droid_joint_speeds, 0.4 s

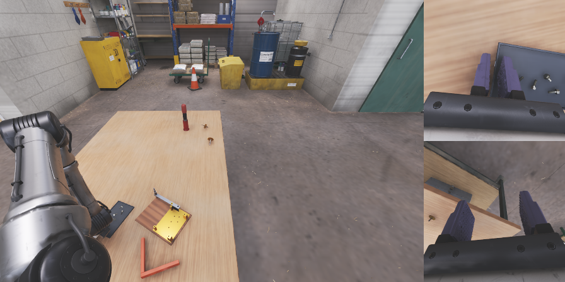R joints 109 54 -111 119 98 -80 -133, 450 -250 279, 1 0 -100, 26 -96 0, 66. L joints 34 107 -125 125 20 -49 15, -62 580 24, -32 38 -86, 76 65 1, 15. Torso joints 332. Base. Head 61 38. Camera 202 76 735, 38 69 -61, 87 -48 0

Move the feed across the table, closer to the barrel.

[0.00, 0.00, 0.00, 0.00, 0.00, 0.00, 0.00, 0.30, -0.03, 0.10, 0.06, 0.07, 0.02, 0.00, -0.06, 0.47, 0.000, 0.000, 0.000, 0.000, 0.00, 0.00]
